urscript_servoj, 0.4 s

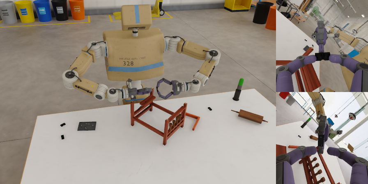R joints 74 38 -94 104 4 25 116, 392 28 271, 0 100 0, 71 0 71, 20, tips 0 -19 130, 0 18 130. L joints 85 50 -107 102 9 42 -149, 389 62 269, -8 -100 -5, -69 2 72, 25, tips 0 22 130, 0 -19 131. Torso joints 453. Base. Camera 1446 -284 1006, -81 17 -56, 21 98 1
servoj([1.3002, 0.6696, -1.6467, 1.8069, 0.0625, 0.4345, 2.0298]) # right
rq_move(214) # right
set_thumb([0.000, -0.019, 0.130]) # right
set_index([0.000, 0.018, 0.130]) # right
servoj([1.4846, 0.8666, -1.8680, 1.7804, 0.1513, 0.7335, -2.5944]) # left
rq_move(204) # left
set_thumb([0.000, 0.022, 0.130]) # left
set_index([0.000, -0.019, 0.131]) # left
set_torso([0.453])
set_base([0.000, 0.000, 0.0000])

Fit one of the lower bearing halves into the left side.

servoj([1.4441, 0.7642, -1.6829, 1.8955, -0.0718, 0.4037, 2.0644]) # right
servoj([1.6396, 0.9212, -1.9216, 1.8074, -0.0192, 0.7527, -2.5806]) # left
rq_move(234) # left
set_thumb([0.000, 0.013, 0.125]) # left
set_index([0.000, -0.004, 0.124]) # left
